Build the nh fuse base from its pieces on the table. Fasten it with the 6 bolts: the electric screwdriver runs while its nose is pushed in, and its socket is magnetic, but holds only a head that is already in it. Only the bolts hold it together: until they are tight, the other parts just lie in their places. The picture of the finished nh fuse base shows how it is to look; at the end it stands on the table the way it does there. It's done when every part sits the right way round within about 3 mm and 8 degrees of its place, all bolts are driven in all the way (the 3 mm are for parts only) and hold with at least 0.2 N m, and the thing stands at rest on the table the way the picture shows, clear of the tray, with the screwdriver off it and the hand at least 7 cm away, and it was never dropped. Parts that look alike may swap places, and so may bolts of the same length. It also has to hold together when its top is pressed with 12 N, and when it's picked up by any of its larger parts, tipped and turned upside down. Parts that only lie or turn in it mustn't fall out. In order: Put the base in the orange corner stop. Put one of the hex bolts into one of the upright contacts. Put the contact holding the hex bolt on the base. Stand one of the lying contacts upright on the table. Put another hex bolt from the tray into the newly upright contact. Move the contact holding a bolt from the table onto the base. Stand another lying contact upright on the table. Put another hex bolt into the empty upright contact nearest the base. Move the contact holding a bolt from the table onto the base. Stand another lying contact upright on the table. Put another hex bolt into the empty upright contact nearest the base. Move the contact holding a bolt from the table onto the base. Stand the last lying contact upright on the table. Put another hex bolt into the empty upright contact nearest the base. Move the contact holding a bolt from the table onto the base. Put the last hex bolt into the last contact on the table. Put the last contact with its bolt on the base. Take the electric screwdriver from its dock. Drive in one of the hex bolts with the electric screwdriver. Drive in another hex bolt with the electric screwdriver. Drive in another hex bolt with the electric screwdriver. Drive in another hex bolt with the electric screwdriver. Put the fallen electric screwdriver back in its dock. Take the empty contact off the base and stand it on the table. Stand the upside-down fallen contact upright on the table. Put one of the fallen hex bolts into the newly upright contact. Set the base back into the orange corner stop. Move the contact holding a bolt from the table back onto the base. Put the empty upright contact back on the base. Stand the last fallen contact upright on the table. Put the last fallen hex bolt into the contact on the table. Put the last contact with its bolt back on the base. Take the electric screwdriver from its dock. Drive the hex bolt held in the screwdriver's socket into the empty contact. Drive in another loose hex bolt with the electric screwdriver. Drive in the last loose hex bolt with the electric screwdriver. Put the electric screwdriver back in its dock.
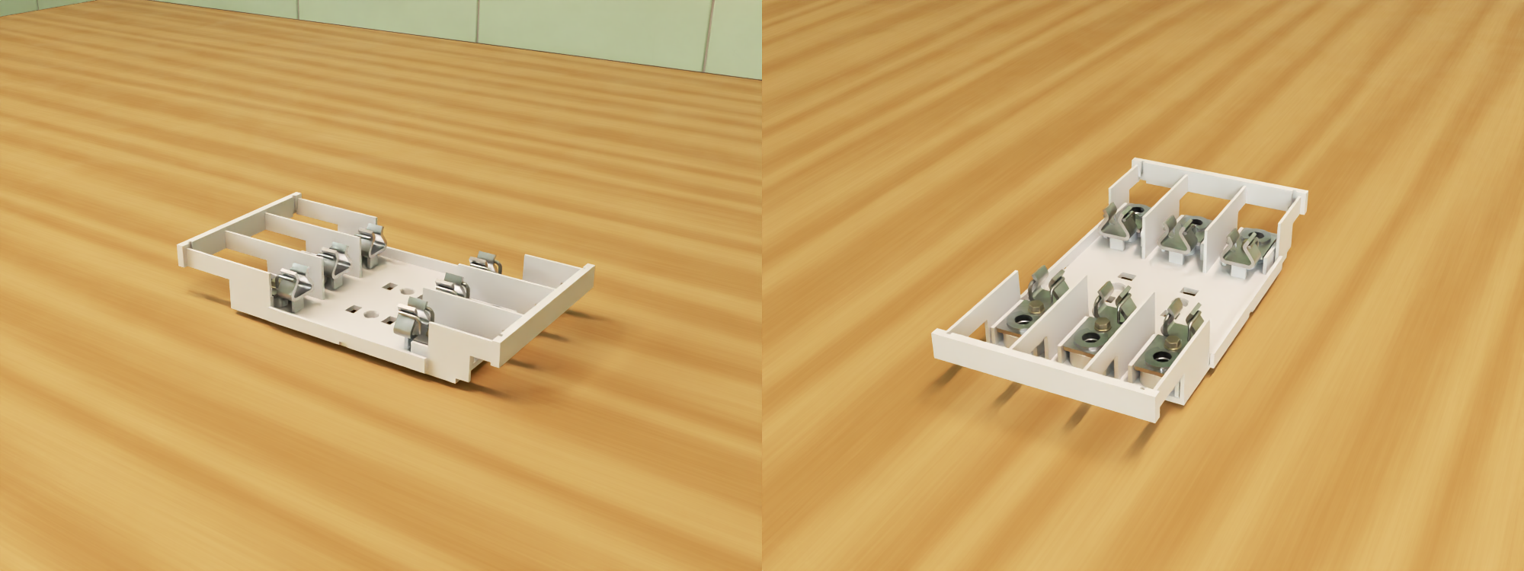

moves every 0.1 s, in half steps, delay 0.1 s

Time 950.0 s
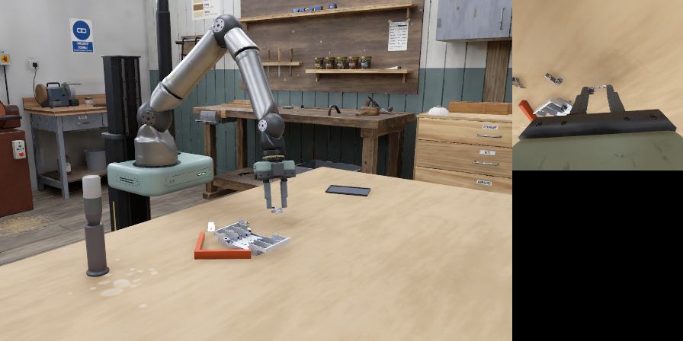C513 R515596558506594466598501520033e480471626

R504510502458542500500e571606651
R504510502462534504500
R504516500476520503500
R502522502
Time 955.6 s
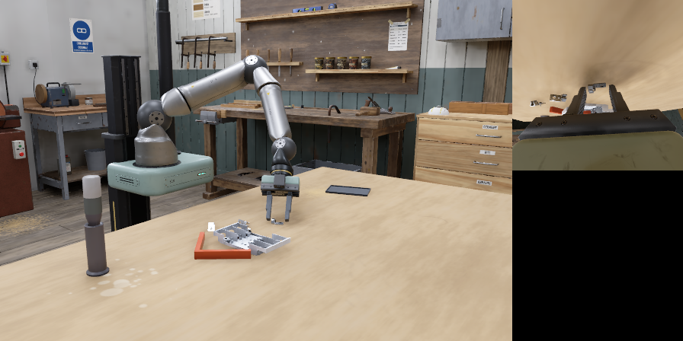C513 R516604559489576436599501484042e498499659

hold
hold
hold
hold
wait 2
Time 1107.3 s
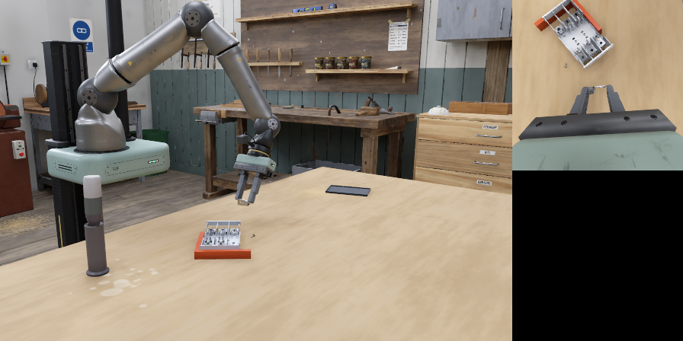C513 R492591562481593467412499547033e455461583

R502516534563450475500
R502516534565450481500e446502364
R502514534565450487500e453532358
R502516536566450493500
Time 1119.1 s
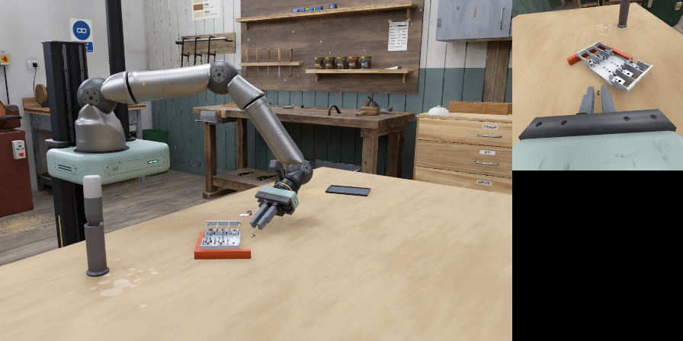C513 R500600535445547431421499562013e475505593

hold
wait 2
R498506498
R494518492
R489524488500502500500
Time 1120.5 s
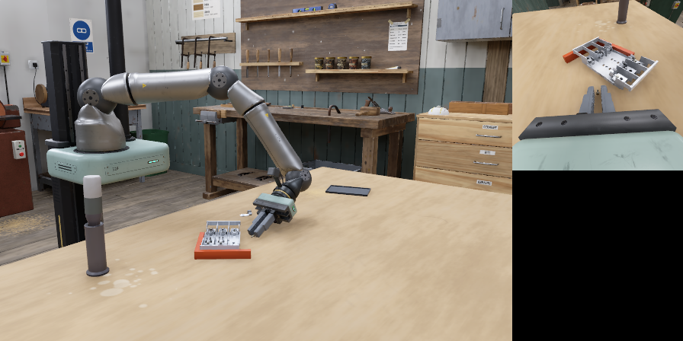C513 R498605533444547432423499563012e475509591

hold
hold
hold
hold
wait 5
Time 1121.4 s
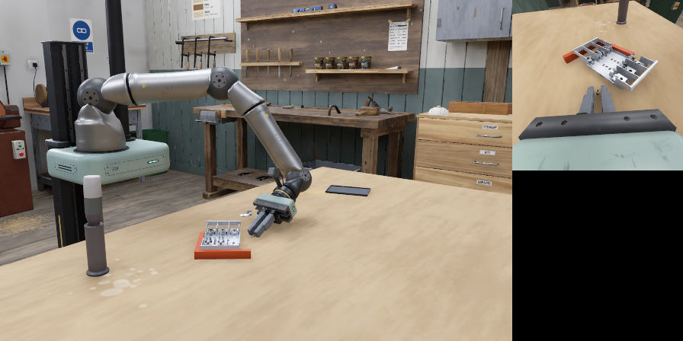C513 R498605533444547432423499563012e475509591

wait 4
R500504496
R500502496
hold
hold
R498502498
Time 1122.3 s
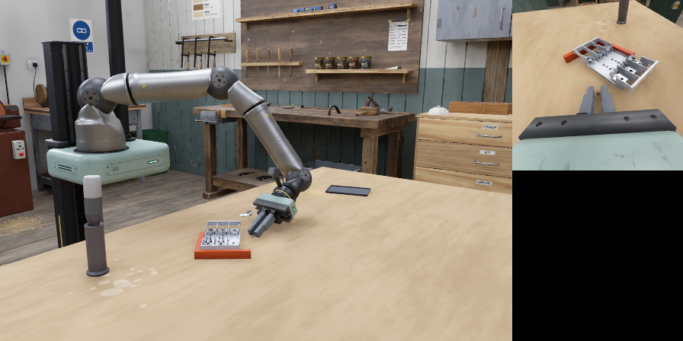C513 R498605532444547432423499563012e475509591

hold
hold
hold
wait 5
R498502498500500500497
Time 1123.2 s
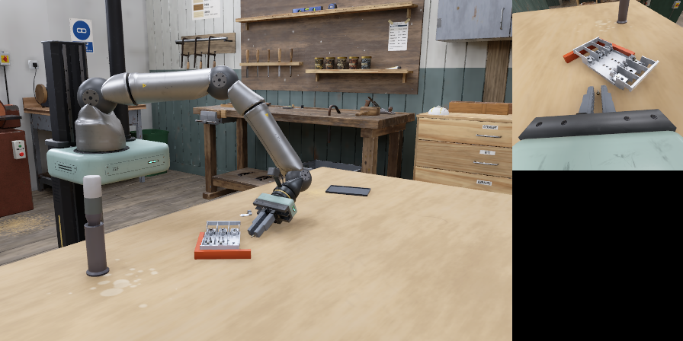C513 R498605532444547432422499563013e475509591

hold
R498502500500500500497
hold
hold
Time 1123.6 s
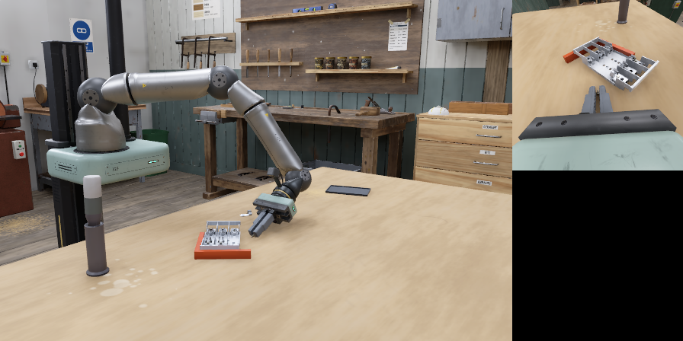C513 R498605532444547432422500563007e475509591

hold
hold
hold
hold
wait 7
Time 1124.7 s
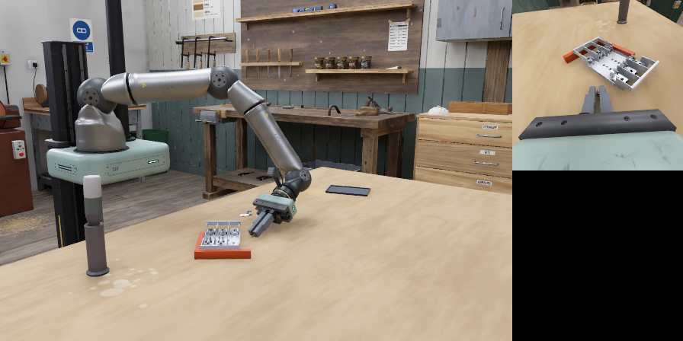C513 R498605532444547432422500563007e475509591

hold
hold
hold
hold
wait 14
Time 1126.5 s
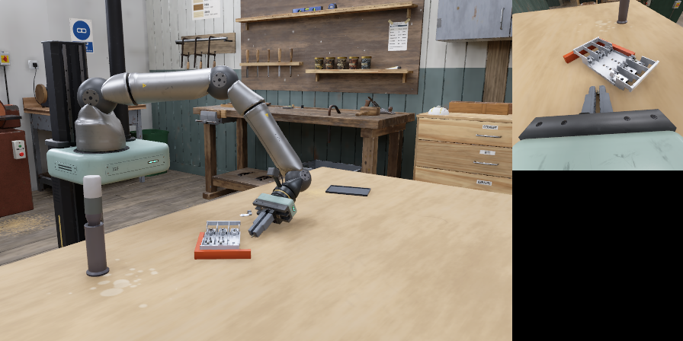C513 R498605532444547432422500563007e475509591

hold
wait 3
R500500500
R500488500
R500472500
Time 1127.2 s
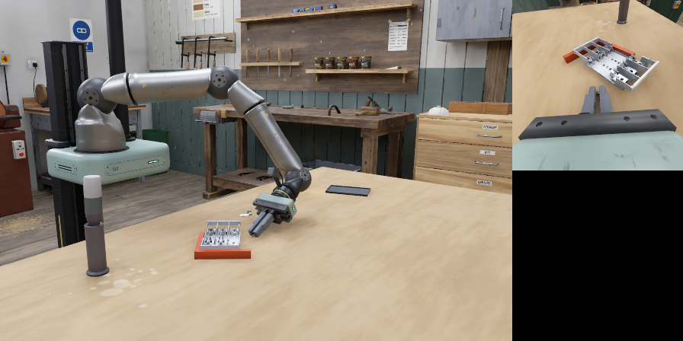C513 R498605532444547432422499563007e475509591

R502454500
R502444500
R500444500
R498454500
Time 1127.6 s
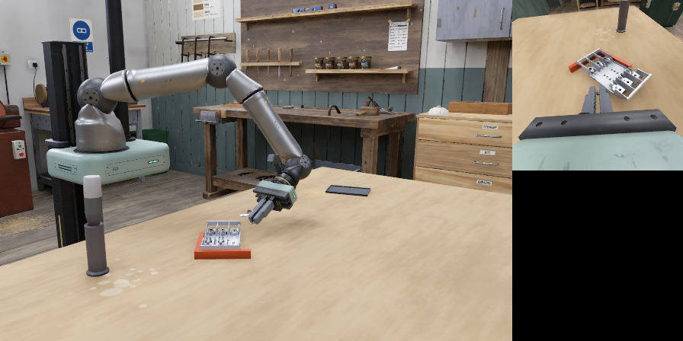C513 R498594532444548432422500563007e474501591

R498474500
hold
hold
hold
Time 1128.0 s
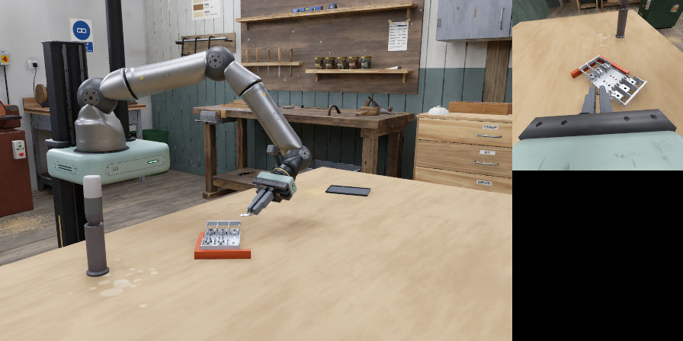C513 R498590532444548432422499563007e473495592

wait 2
B500496500
B500488500
B500478500
B500468500
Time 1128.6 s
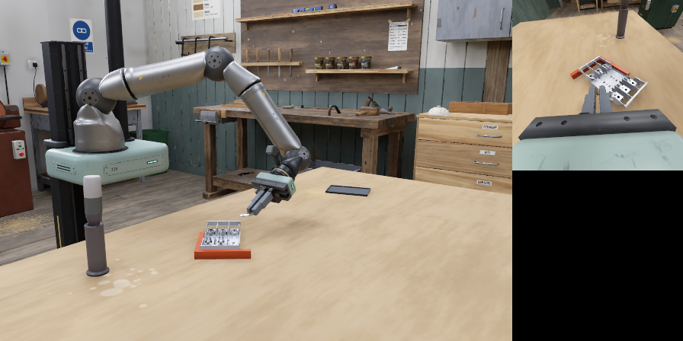C513 R496590530444547432422499563007e470496588

B500458499
B499450499
B499444499
B501440500
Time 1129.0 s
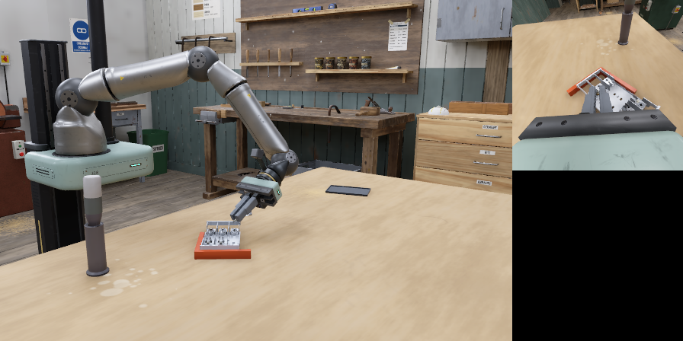C513 R485590517444547432423499563007e460496576

B500436500
B499435499
B500436499
B500438499
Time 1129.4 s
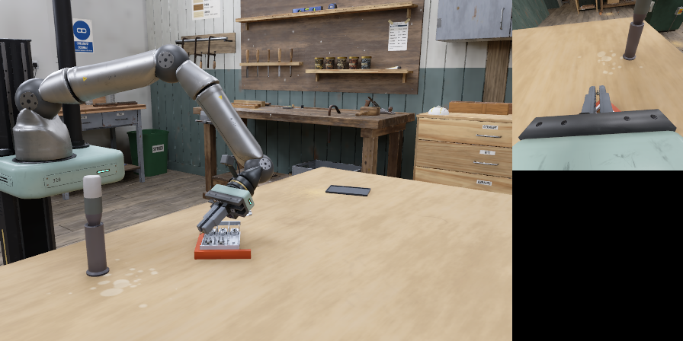C513 R467590495444547432423500563007e442496554

B500441499
B500447500
B500454500
B500463499
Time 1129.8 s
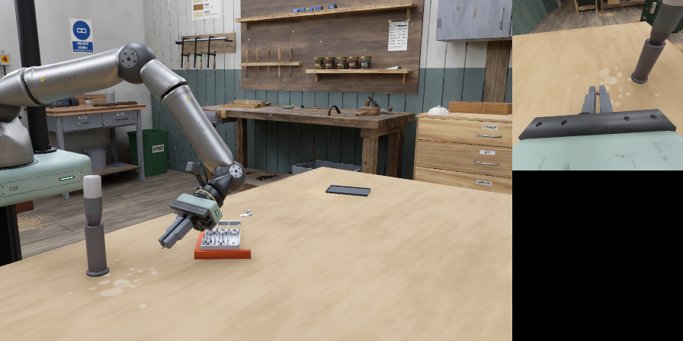C513 R450590473444548432423499564007e426496533

B500472499
B500481500
hold
hold
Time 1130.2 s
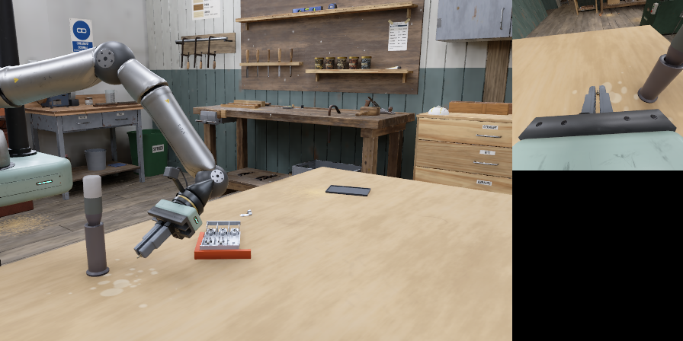C513 R442590463444548432423499564007e417496523

hold
hold
hold
hold
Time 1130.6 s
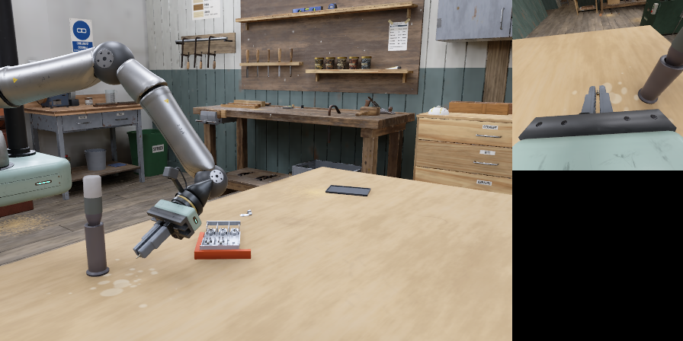C513 R442590463444548432423499564007e417496523

hold
hold
hold
hold
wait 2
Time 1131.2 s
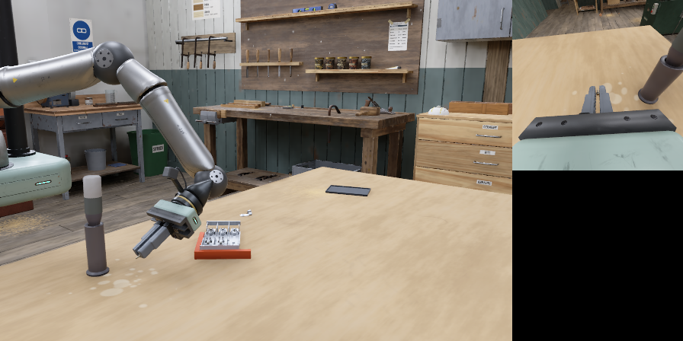C513 R442590463444547432423499564007e417496523

hold
R500500502
R507500518504502496500
R518502541512506491500
R529502563515508485500
R536502576519510483500
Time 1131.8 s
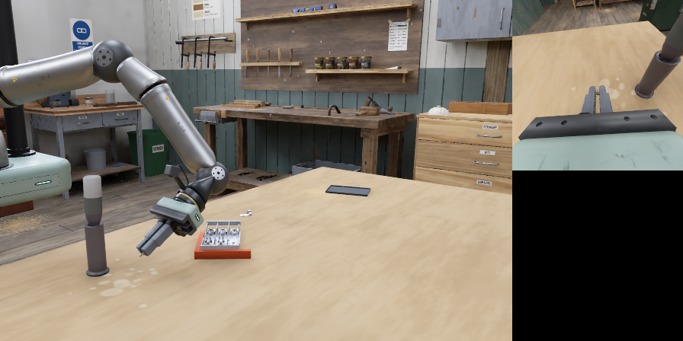C513 R444590469444554437425499566007e416493524

R538504584521510481500
R536508584521510479500
R536508582519510479500
R536506580519510479500
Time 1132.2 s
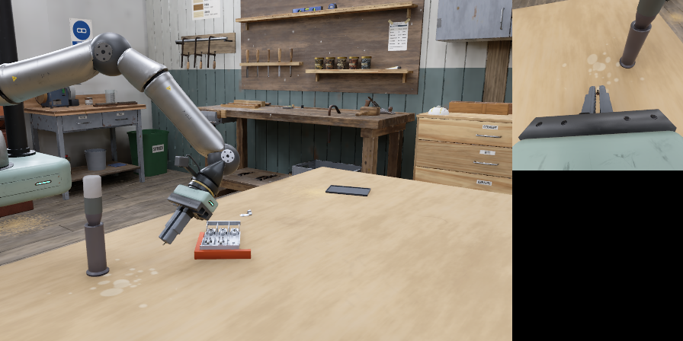C513 R452591486449569449429500571007e416490525

R536508580519512479500
R534508583519512479500
R536506584519510477500
R536502582519510477500
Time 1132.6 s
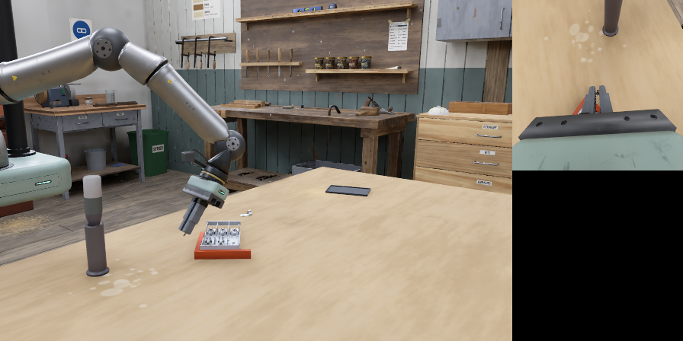C513 R460592504457583463435500576007e415487527

R536504584519510477500
R536506586517510477500
R536504586517510477500
R538502588517510475500
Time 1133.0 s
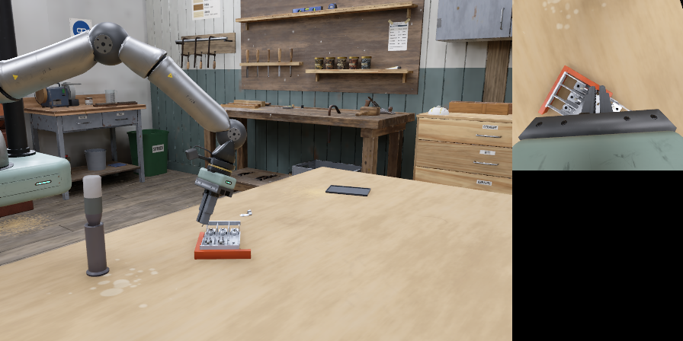C513 R468593523471593478441501581007e413484529

R538502584515512475500
R538504584515512475500
R538506582515510475500
R538506582515510475500
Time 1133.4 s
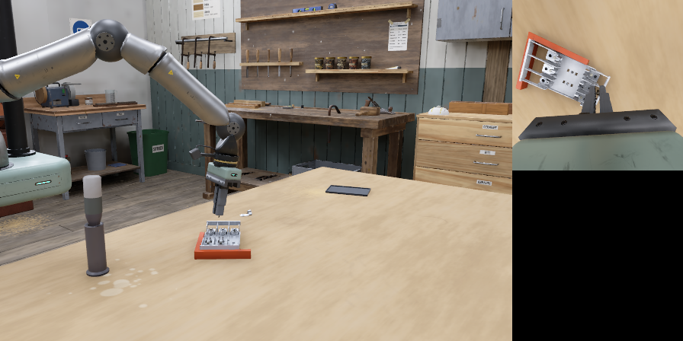C513 R476594542487599491449501586007e413482533

R534506585515510473500
R532506585513510473500
R534504585511510475500
R540504582511510475500
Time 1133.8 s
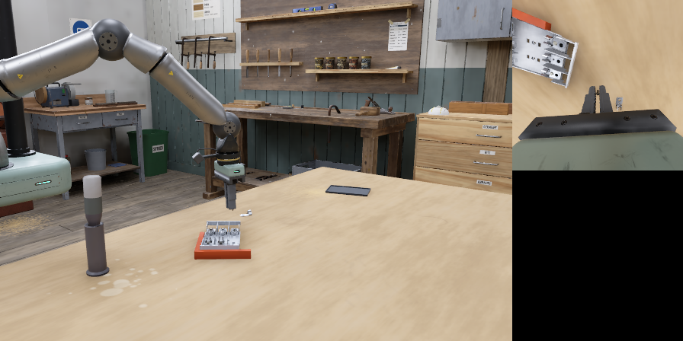C513 R485595564509600503457501590007e412482542

R535508568509508478500
R522514553507506484500
R511520532506502490500
R504522510502500496500
